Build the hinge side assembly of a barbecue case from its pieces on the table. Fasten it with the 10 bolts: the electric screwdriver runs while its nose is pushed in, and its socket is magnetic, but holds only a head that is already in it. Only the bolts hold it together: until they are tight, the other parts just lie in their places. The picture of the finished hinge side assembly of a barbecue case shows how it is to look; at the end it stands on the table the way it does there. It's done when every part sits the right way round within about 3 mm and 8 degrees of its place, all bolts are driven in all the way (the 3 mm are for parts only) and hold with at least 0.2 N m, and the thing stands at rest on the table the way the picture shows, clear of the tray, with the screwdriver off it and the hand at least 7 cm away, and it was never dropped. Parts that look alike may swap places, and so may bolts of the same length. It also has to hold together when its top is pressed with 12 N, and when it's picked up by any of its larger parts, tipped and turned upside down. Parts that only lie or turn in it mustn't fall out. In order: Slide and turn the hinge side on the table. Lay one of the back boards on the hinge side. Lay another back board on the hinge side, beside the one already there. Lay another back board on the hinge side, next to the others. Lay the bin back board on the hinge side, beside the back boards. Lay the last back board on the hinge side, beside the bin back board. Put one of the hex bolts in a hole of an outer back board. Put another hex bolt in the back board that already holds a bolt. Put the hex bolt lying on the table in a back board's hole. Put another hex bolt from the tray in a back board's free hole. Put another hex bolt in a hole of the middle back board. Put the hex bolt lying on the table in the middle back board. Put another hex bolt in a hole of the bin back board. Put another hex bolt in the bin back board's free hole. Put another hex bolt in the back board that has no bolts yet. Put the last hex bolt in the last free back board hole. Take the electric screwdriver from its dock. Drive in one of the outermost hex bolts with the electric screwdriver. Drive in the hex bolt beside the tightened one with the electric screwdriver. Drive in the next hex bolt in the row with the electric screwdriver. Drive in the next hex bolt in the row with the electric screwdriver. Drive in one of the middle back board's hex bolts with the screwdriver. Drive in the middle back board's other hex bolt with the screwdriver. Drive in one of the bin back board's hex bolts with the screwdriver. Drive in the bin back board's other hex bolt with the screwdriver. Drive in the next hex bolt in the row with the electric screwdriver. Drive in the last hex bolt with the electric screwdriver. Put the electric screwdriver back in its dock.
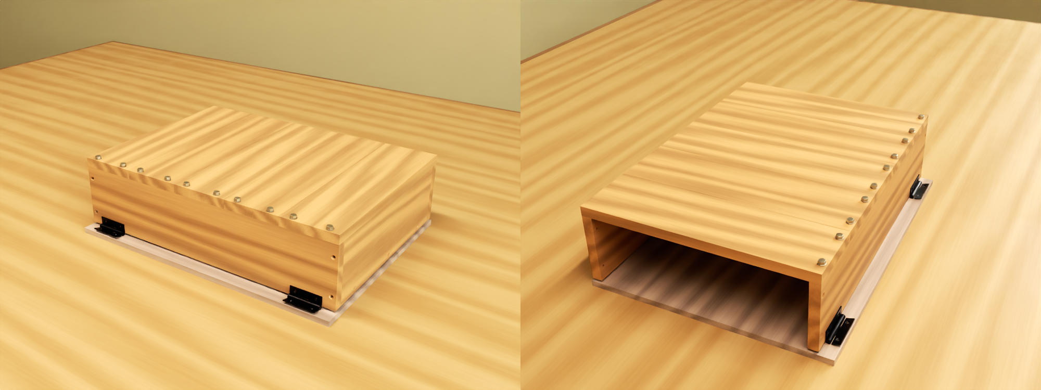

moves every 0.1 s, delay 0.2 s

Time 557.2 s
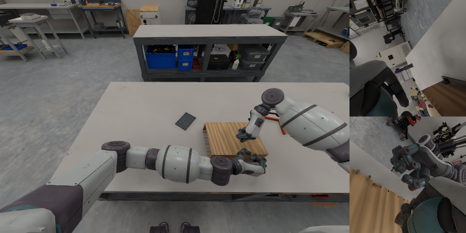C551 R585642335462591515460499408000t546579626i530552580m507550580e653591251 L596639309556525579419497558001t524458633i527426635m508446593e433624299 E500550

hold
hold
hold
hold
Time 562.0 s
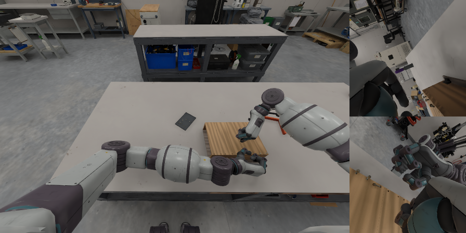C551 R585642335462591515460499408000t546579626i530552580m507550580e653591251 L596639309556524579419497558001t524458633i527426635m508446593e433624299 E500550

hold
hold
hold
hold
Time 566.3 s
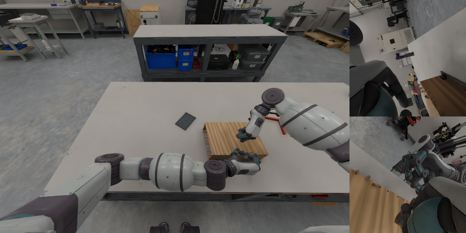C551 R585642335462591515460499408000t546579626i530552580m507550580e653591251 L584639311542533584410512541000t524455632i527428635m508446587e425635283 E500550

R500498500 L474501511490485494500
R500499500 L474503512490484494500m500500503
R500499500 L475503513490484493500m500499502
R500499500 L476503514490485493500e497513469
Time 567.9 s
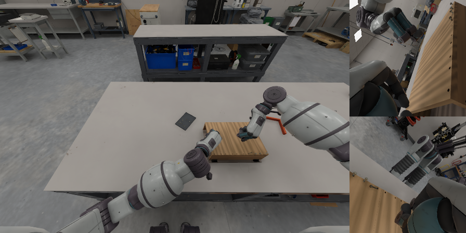C551 R585639334462591515460499408000t546579626i530552580m507550580e654590251 L542648338497577563426541447000t524456633i527427636m508445593e426652245 E500550

L479506528489485494500
R500499500 L479506529490485494500e515500505
R500499500 L480507530489485494500e507496518
L479508532489485495500e495490533
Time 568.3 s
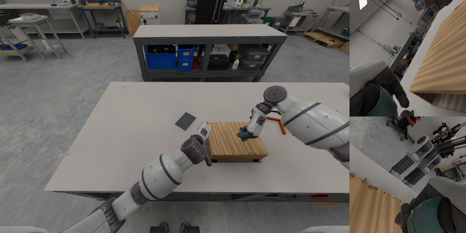C551 R585639334462591515460499408000t546579626i530552580m507550580e654590251 L534651349493587549442537427000t524456633i527427636m508445593e432653245 E500550

R500499501 L479508533489485494500e492488537
R500499501 L479509534489485494500e494488535
L481509535489486494500e497487533
R500498500 L482508536489486494500e497485534
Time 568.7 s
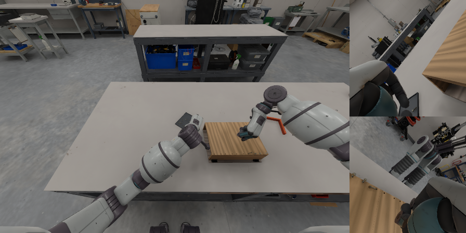C551 R585638334462591515460499408000t546579626i530552580m507550580e654590251 L525655361492594533463528412000t524456633i527427636m508445593e430649258 E500550

R500498500 L482509537489486494500e498484534
L482511538489485494500e498483534
R500499500 L483510539490486494500e499482534
R500499500 L485510537490487494500
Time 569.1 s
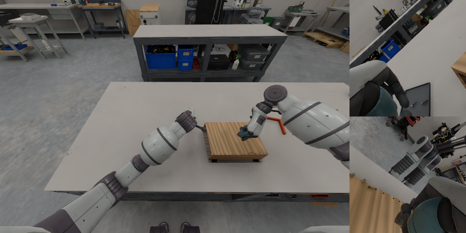C551 R585638335462591515460499408000t546579626i530552580m507550580e654590252 L518659376495598517483516403000t524456633i527427636m508445593e429642272 E500550

L488508530492490496500e509491518
R500499500 L493505520495493497500
L496501510
hold
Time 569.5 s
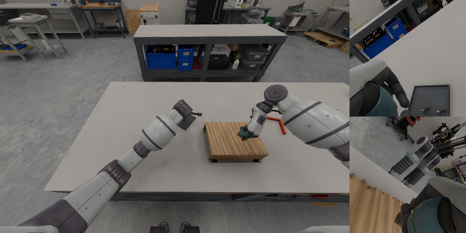C551 R585638335462591515460499408000t546579626i530552580m507550580e654590251 L513663388500600504500504400000t524456633i527427636m508445593e432638281 E500550

L500500500500500500500
hold
hold
hold
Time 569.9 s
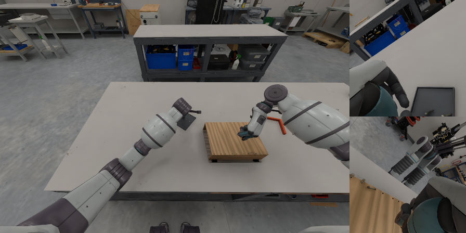C550 R585637335462591515460499408000t546579626i530552580m507550580e654590252 L512663389500600504500504400000t524456633i527427636m508445593e432638281 E500550

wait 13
Rt499494506i500493513m500500501
Rt498478519i500500547m501501504
Rt487440530i498534572m501501507
Rt479426520i493575564m501503510
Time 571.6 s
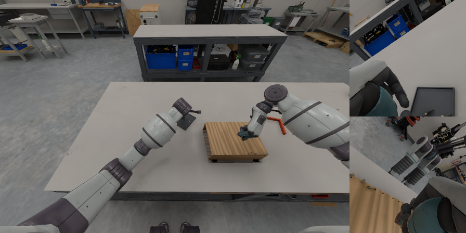C551 R585638335462591515460499408000t546575630i530548585m507550581e654590252 L513663389500600504500504400000t524456633i527427636m508445593e432638281 E500550

Rt483441507i495572535
Rt486464497i494545502m500503506
Rt492482495i497517496m500502503
Ri497509497
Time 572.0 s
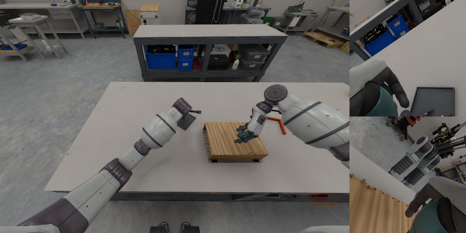C551 R585638335462591515460499408065t529499656i525617657m508553591e654590252 L513663389500600504500504400000t524456633i527427636m508445593e432638281 E500550

hold
Rt499504501i499496501
Rt499509501i500491501
Rt499512501i500489501
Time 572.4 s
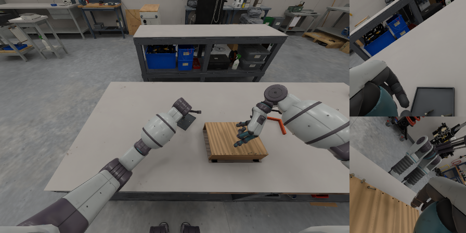C551 R585637335462591515460499408084t522487652i522629653m508554593e654590252 L513663389500600504500504400000t524456633i527427636m508445593e432638281 E500550

Rt500512500i500491500
Rt500511500i500491500
Rt500511500i500490500
Rt500510499i500489499
